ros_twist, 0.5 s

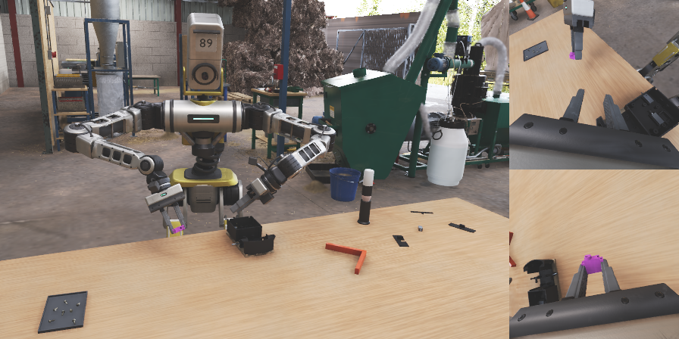R 503 -86 107, 38 39 -84, 23 -92 -32, 25. L 485 94 158, -8 -74 -67, -85 40 -34, 36. Base. Camera 1709 -30 643, -95 14 -28, 13 99 3

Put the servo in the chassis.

right_twist: {linear: {x: -0.028, y: 0.142, z: 0.014}, angular: {x: -0.33, y: -0.78, z: 1.02}}
right_gripper: {position: 0.000}
left_twist: {linear: {x: 0.000, y: 0.000, z: 0.000}, angular: {x: 0.00, y: 0.00, z: 0.00}}
left_gripper: {position: 0.036}
cmd_vel: {linear: {x: 0.000, y: 0.000}, angular: {z: 0.000}}
